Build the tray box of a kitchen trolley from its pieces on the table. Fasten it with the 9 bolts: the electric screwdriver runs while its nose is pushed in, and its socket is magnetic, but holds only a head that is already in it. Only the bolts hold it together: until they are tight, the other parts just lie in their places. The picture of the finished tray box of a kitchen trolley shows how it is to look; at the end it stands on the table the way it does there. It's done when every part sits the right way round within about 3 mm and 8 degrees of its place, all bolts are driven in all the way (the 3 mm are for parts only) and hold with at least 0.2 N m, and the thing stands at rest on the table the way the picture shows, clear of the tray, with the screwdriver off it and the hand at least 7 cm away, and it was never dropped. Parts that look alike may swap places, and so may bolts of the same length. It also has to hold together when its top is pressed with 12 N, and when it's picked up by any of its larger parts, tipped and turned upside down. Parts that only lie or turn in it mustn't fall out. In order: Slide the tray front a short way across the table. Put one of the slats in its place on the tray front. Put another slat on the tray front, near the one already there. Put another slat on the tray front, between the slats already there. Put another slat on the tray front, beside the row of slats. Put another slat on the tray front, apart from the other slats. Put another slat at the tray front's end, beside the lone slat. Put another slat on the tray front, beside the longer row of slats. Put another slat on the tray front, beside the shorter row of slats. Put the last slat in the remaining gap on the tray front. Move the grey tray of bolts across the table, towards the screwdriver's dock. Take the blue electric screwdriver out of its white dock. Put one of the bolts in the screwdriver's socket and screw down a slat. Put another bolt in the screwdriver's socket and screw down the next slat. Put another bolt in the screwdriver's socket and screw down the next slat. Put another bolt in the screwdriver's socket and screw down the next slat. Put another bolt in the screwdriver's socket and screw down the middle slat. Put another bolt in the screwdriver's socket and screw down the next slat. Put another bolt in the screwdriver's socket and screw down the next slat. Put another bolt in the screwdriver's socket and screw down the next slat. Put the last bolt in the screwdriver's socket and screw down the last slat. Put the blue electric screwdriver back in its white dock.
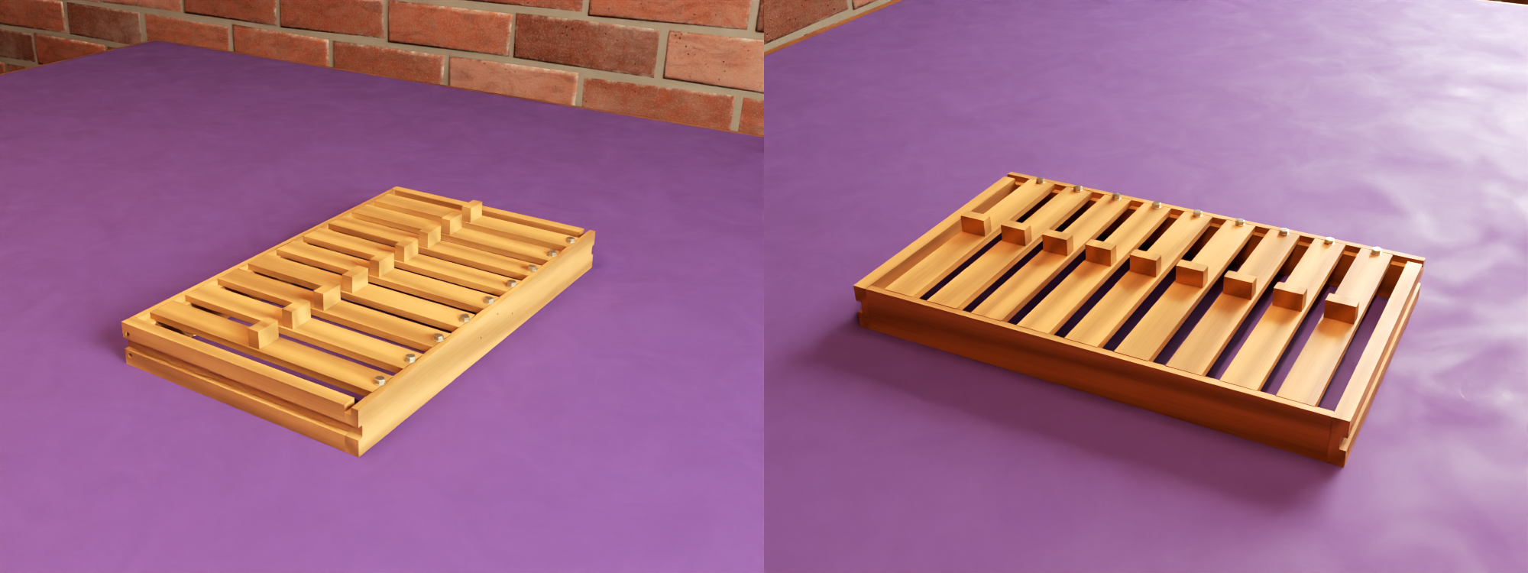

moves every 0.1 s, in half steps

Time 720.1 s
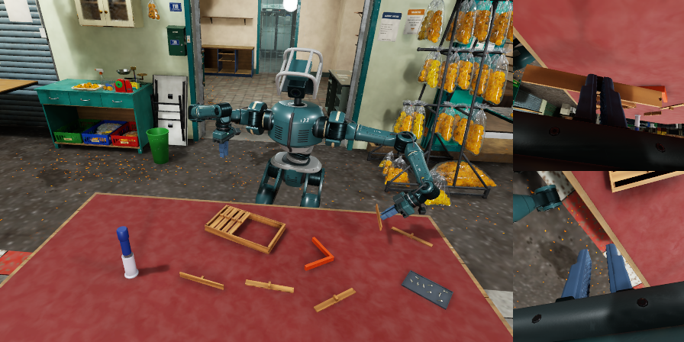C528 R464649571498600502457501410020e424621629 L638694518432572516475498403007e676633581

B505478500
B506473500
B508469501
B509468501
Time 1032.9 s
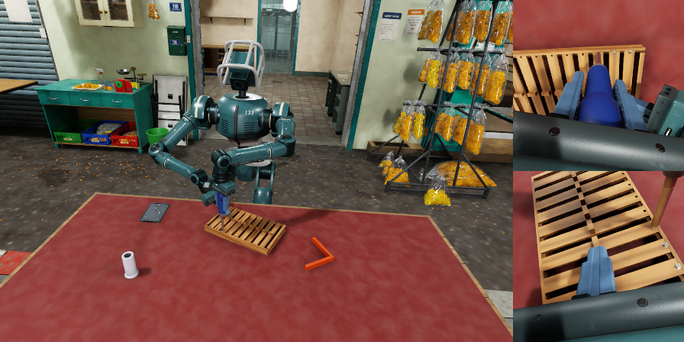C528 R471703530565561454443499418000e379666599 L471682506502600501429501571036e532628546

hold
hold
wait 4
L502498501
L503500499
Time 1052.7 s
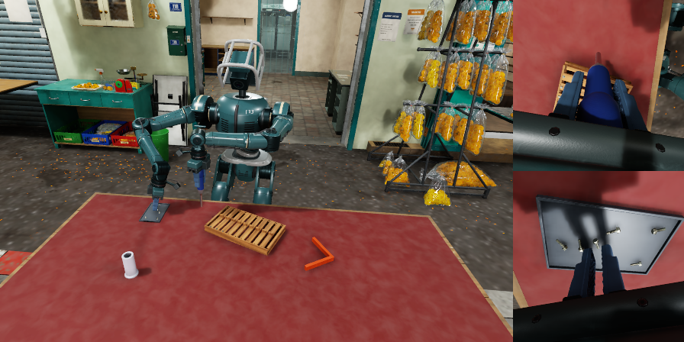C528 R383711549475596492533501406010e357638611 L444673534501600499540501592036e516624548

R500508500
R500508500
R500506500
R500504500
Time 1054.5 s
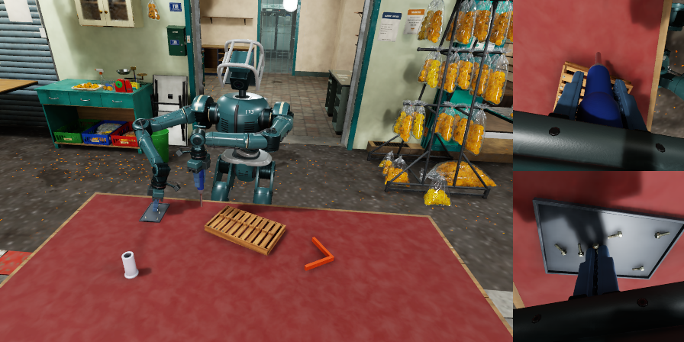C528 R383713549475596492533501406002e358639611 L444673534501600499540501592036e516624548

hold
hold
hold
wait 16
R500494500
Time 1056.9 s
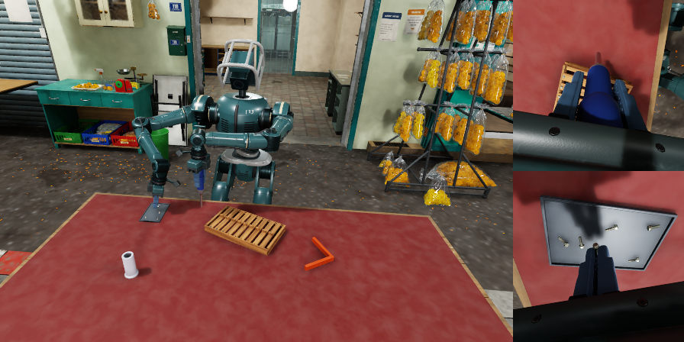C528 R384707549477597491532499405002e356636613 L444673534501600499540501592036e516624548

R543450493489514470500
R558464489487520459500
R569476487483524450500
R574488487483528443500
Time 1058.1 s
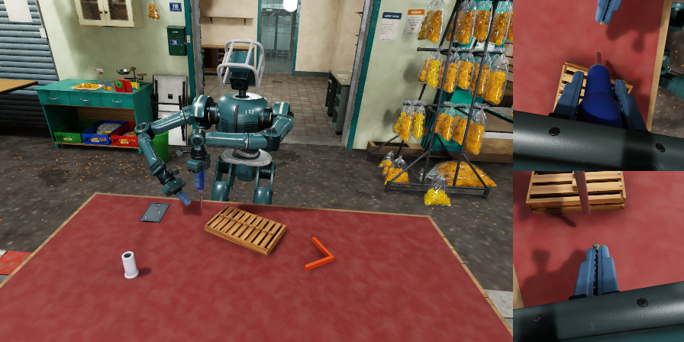C528 R425700543571561464464488408002e355650624 L444673534501600499540501592036e516624548

R556526489503510456500
R546528490505506472500
R536526490503502485500e522534486
R524516492
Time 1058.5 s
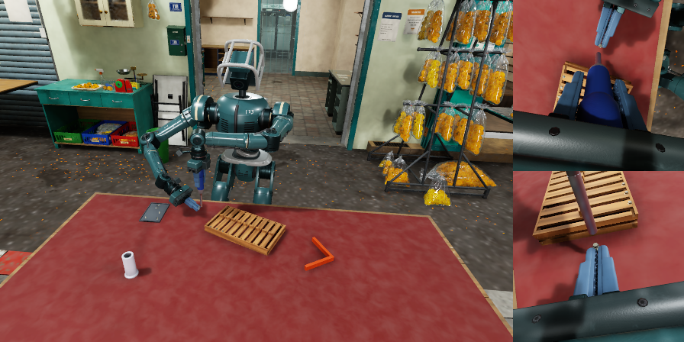C528 R435706541581544462458499409002e361662622 L444673534501600499540501592036e516624548

R516508494
R507500497500500500500
R503500499
hold
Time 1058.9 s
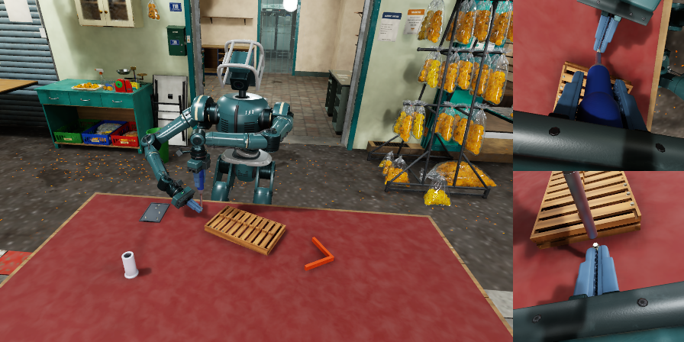C528 R437707540582543462458499409002e362663621 L444673534501600499540501592036e516624548

hold
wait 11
L499502502
L499506502
L498508503
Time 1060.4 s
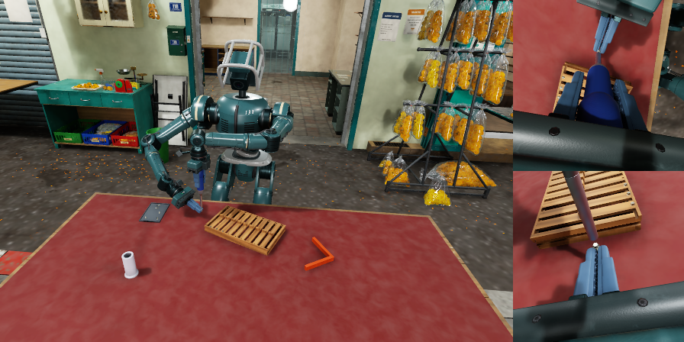C528 R437707540582543462458499409002e362663621 L444674534501600499540501592036e516624549

R500498500 L499506502
L499506502
hold
L500502500
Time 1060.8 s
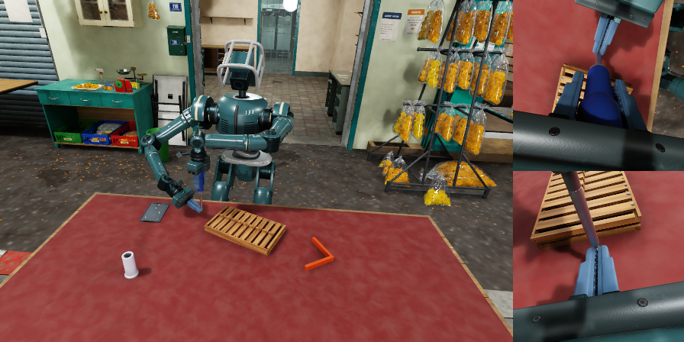C528 R437707540582543462458499409002e362663621 L443675535501600499540501592036e516625549

L500500500
L500500500
L500500500
L498502499
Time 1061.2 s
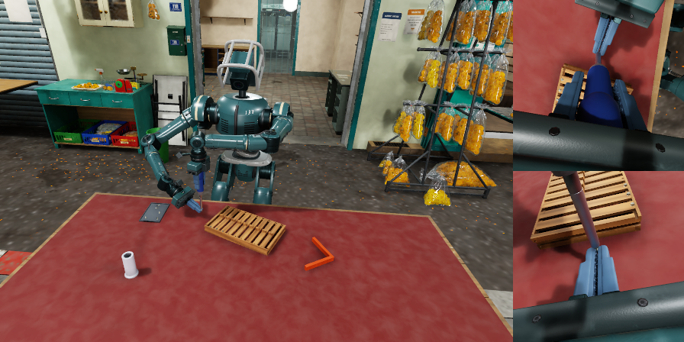C528 R437707540582543462458499409002e362663621 L443676535501600499540501592036e516625549

L500502500
L500498500
R500498500
hold
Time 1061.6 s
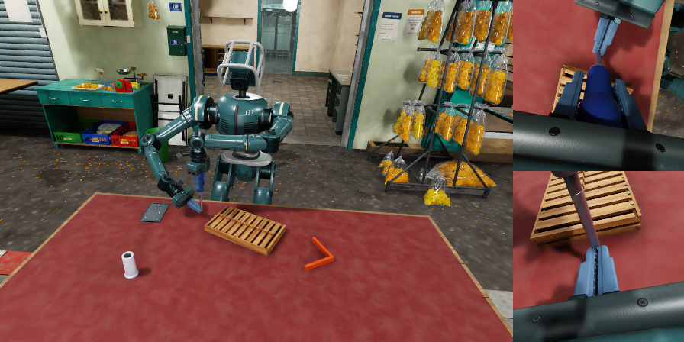C528 R437707540582544462458499409002e362663621 L443676535501600499540501592036e516625549

hold
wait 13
L499500497
L499502494
L501504498
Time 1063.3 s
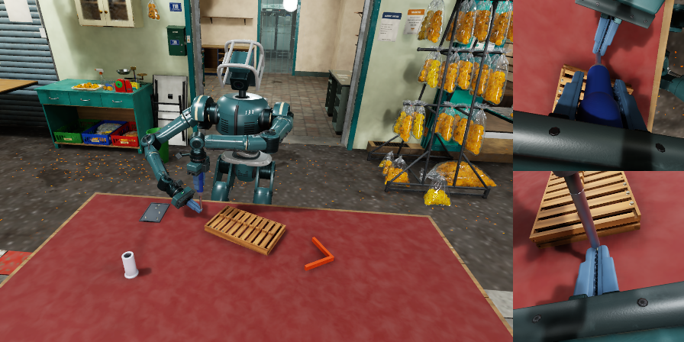C528 R437708540581544462458499409002e362663621 L443676534501600500540500592036e515626549

L504502505
L501502506
L495502497
L496502495
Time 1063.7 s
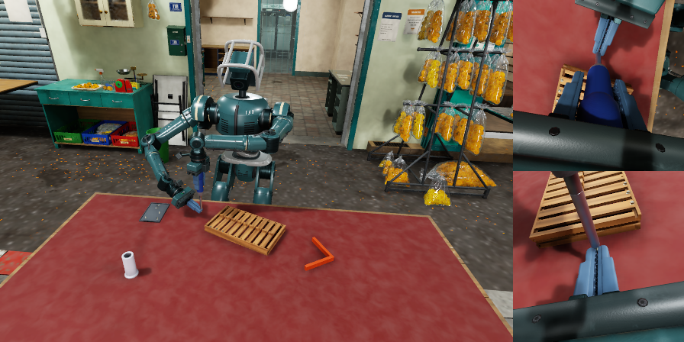C528 R437708540581544462458499409002e362663621 L443676534502600499540500592036e515626549

L506500499
L506500502
L496500502
L493502500
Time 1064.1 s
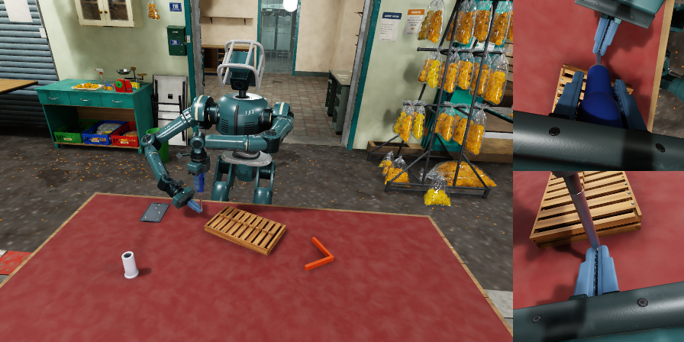C528 R437708540581544462458499409002e362663621 L443676535502600499540500592036e516626549

L498502496
L505500496
L503500499
hold
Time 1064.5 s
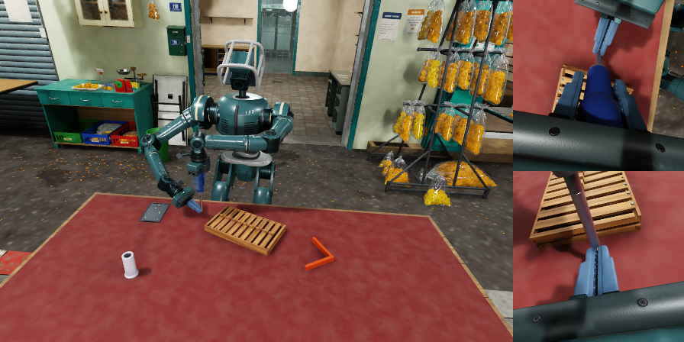C528 R437708540581544462458499409002e362663621 L443676534501600499540500592036e516626549

hold
hold
L500502500
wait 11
L500500500500496500500
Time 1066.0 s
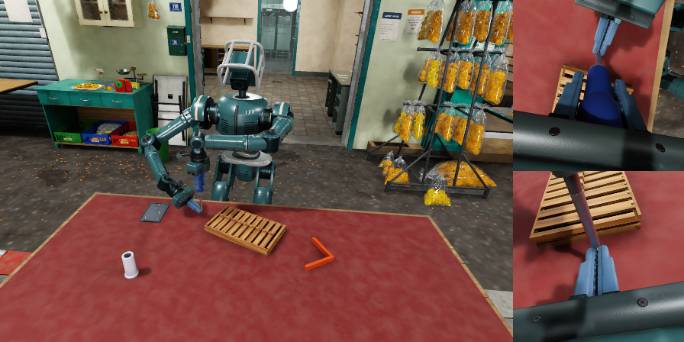C528 R437708540581544462458499409002e362663621 L443676535501600499539500592036e516626549

L500500500500480500500
L501500503500466500500
L501500503499462502500
L499500502499460502500
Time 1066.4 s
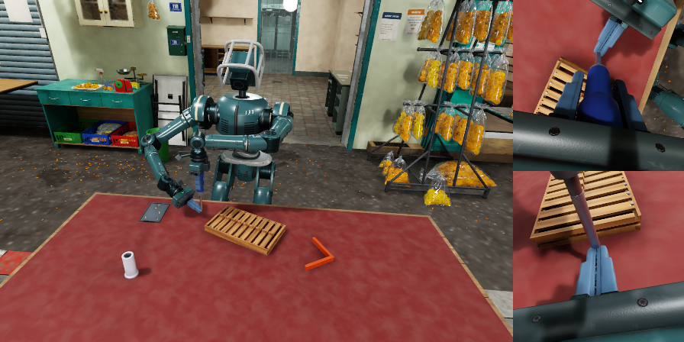C528 R437707540581544462458499409000e362663621 L444676535501600498516501599036e516626549

L499500502500460500500
L499500502500460500500
L499500502500462500500
L500498500502460501500
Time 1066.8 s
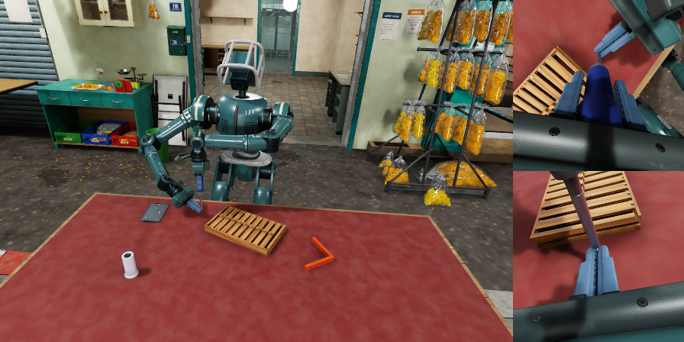C528 R437707540581544462458499409002e362663621 L444676536502600499487501599036e516625549

L500498500502460501500
L500498500500462500500
L500500500500462500500
L500500500500460500500
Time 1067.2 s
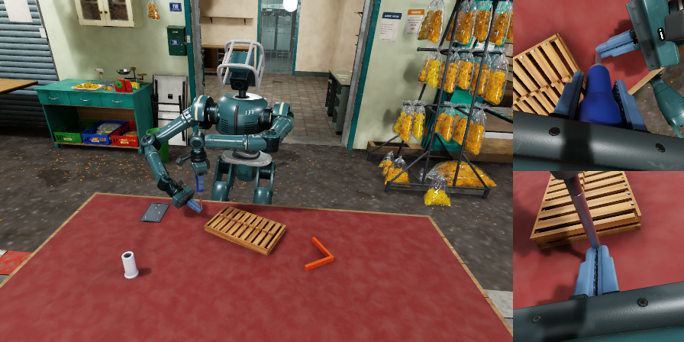C528 R437707540581544462458499409002e362663621 L444676537502600500458501591036e516625549

L500500500500460500500
L500500500500460500500
L500500500500460500500
L500498500500466500500
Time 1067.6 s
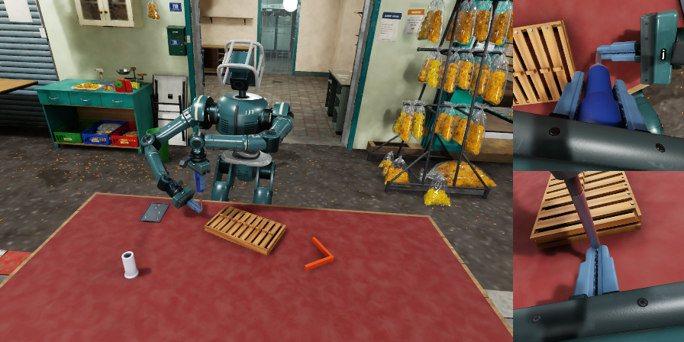C528 R437707540581544462458499409002e362663621 L443676537502600500433501575036e516625549

L499498502500482500500
L499496502
hold
hold
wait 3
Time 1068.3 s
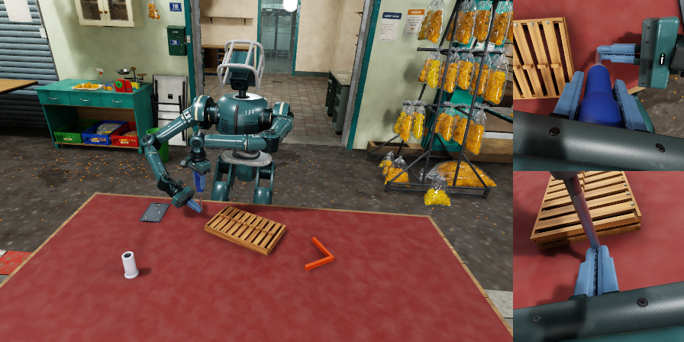C528 R437707540582543462458499409002e362663621 L443676538502600500430501571036e515625549

hold
L502496501
hold
L500496500
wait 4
L500496500
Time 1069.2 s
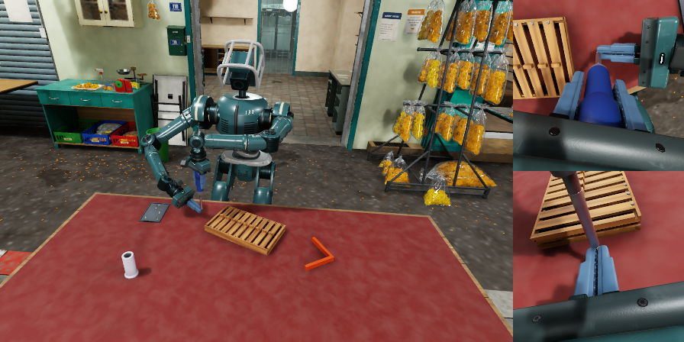C528 R437707540582543462458499409002e362663621 L443676538502600500430501571036e515625549

hold
L502496501
hold
hold
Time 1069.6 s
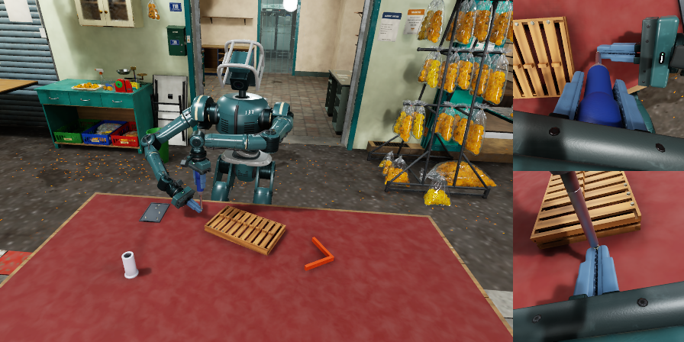C528 R437707540582543462458499409002e362663621 L444675538502600500430501571036e516625549

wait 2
L500496500
L500494500
L500488500
L500484500
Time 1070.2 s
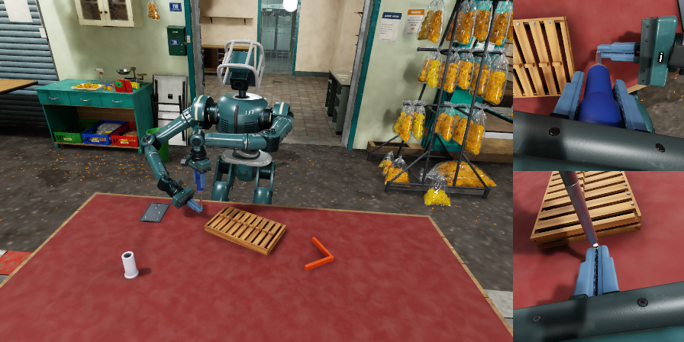C528 R437707540582543462458499409002e362663621 L444674538502600500430501571036e516624549

L500480500
L500478500
L500478500
L498484499
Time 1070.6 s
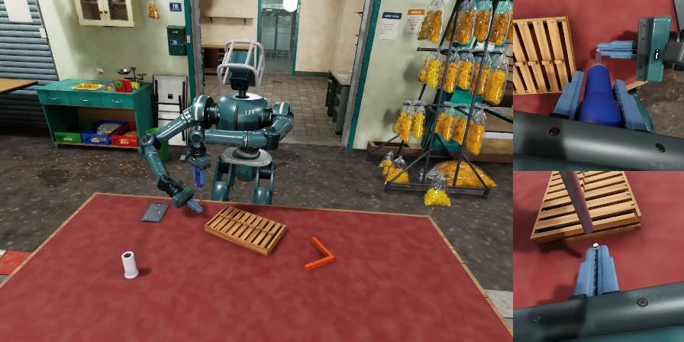C528 R437707540582543462458499409002e362663621 L444670538502600500430501571036e516622549

L498490499
hold
hold
hold
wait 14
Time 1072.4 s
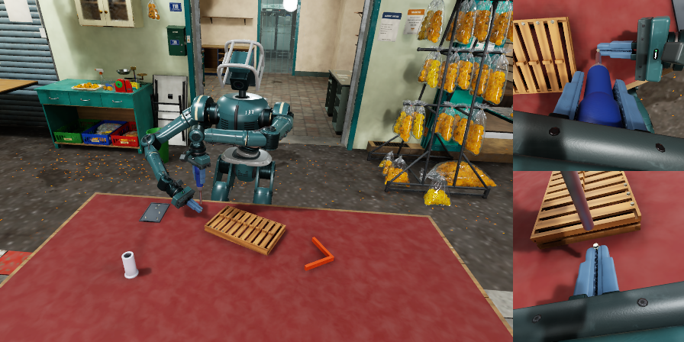C528 R437707540582543462458499409002e362663621 L443669537502600500430501571036e515622549

L502498501500506500500
L502498501500516500500
L500500500500530500500
L500500500500542500500
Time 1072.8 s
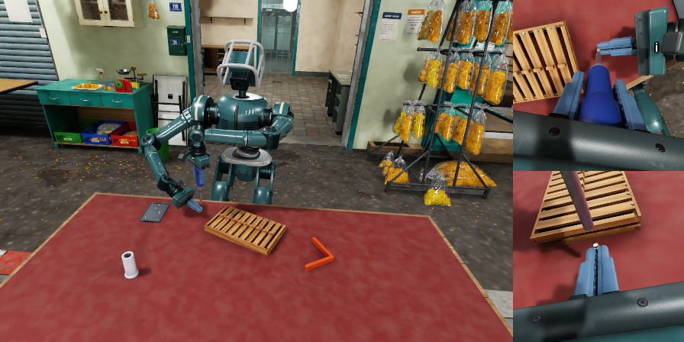C528 R437707540582543462458499409002e362663621 L444670537502600500442501582036e515622549

L500500500500554500500
L500500500500560500500
L500500500500564500500
L502502501502564501500
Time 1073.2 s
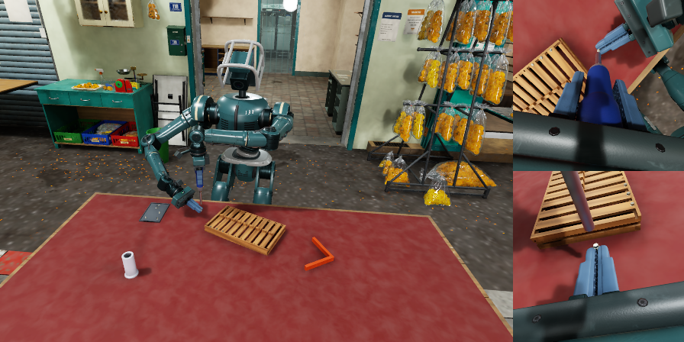C528 R437707540582543462458499409002e362663621 L444670536502600499484501599036e515622549

L501500503502564501500
L499500502500562500500
L499498502500556500500
L500500500500546500500
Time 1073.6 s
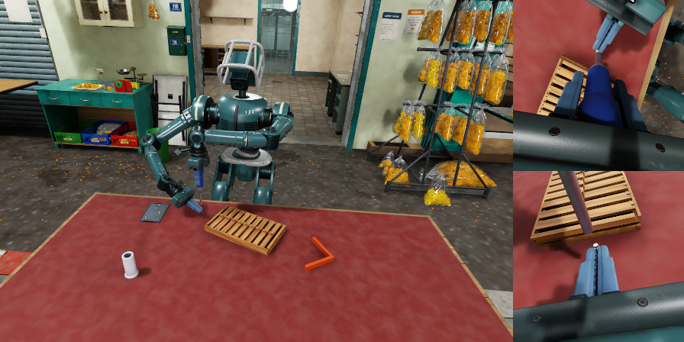C528 R437707540582543462458499409002e362663621 L443670535502600499527500596036e516623549

L501500498499532502500
L500500500500520500500
L500498500500510500500
hold
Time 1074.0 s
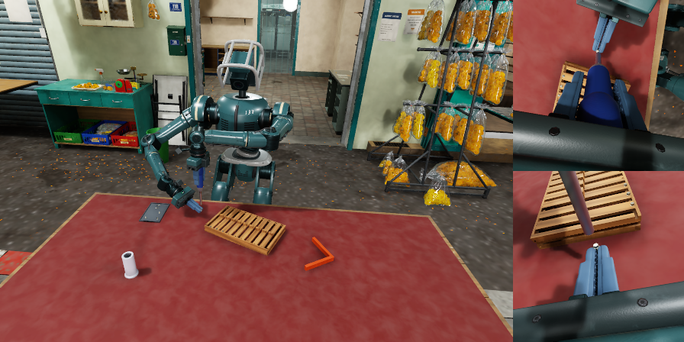C528 R437707540582543462458499409002e362663621 L443671535501600499540501592036e516623549

hold
hold
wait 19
L499502502
L499506502
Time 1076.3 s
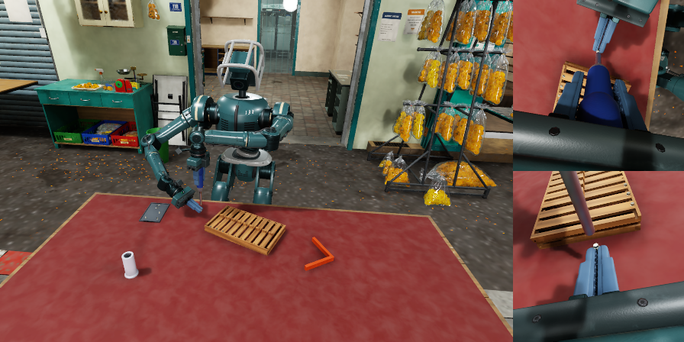C528 R437707540582543462458499409002e362663621 L443671535501600499539501592036e516623549

L499508502
L500506500
L500506500
L500506500
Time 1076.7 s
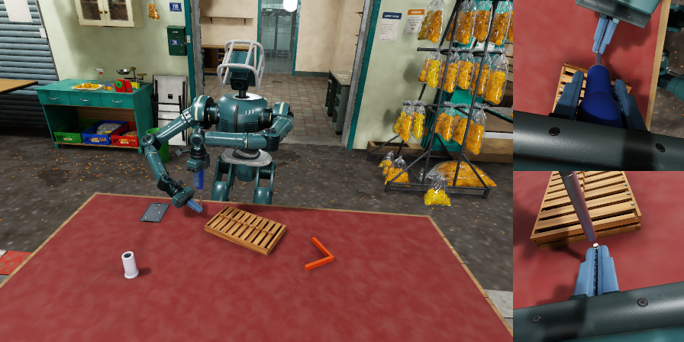C528 R437707540582543462458499409002e362663621 L443673535501600499539501592036e516624549

L498508499
L498508499
L500506500
L502504501
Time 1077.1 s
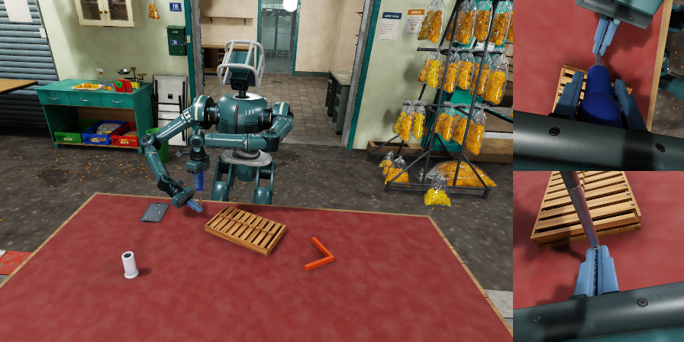C528 R437707540582543462458499409002e362663621 L443675535501600499539501592036e515625549

L502502501
L502502501
hold
L500500500
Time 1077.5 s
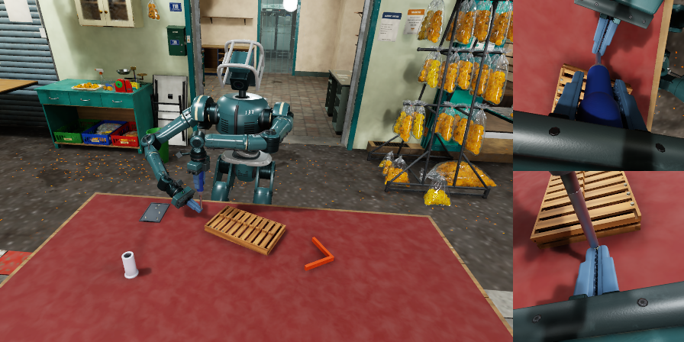C528 R437707540582543462458499409002e362663621 L443676535501600499539501592036e516625549

L498500499
L498502499
L500502500
hold
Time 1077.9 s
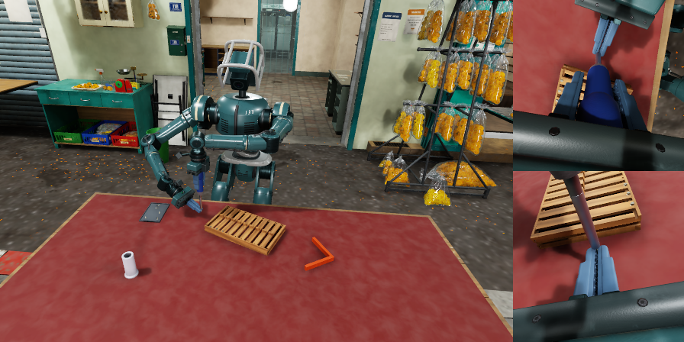C528 R437707540582544462458499409002e362663621 L443676535501600499539501592036e516626549

L502500501
L500502500
L500504500
R500498500 L500498500
hold
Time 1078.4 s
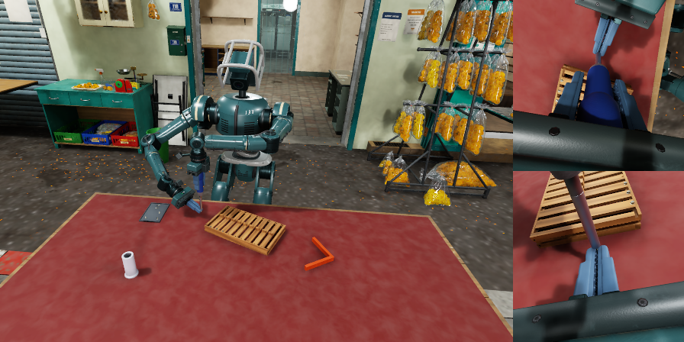C528 R437708540581544462458499409002e362663621 L443677535501600499539501592036e516626549

hold
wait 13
L501500498
L501502496
L502502501
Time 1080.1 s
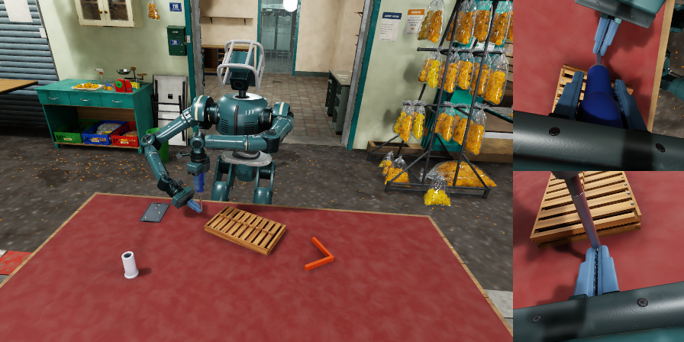C528 R437708540581544462458499409002e362663621 L443677534501600499539500592036e516626549

L504500508
L499500504
L494500498
L497500498
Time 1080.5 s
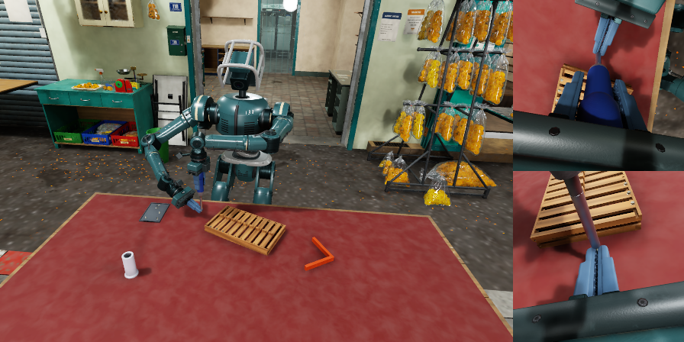C528 R437708540581544462458499409002e362663621 L443677535502600499539501592036e515626549

L506500502
L504500505
L495500504
L494500501
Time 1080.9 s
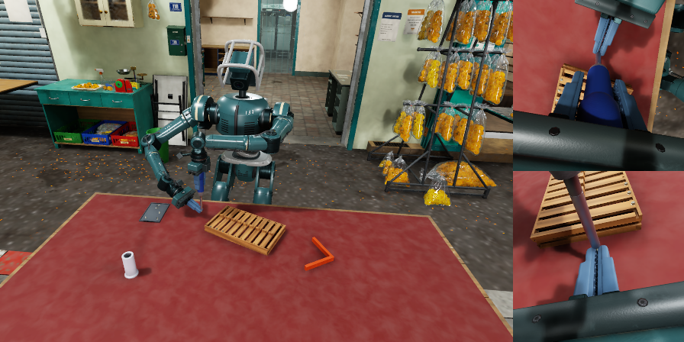C528 R437708540581544462458499409002e362663621 L443677535501600498539501592036e516626549

L502498497
L506500499
L502500501
hold
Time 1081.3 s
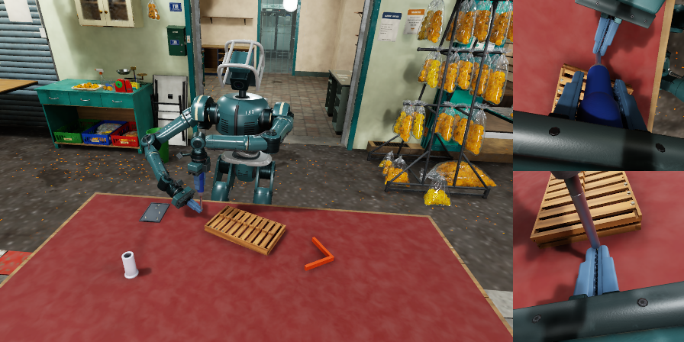C528 R437708540581544462458499409002e362663621 L443677535501600499539501592036e516626548

hold
hold
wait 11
L503500499
L505500496
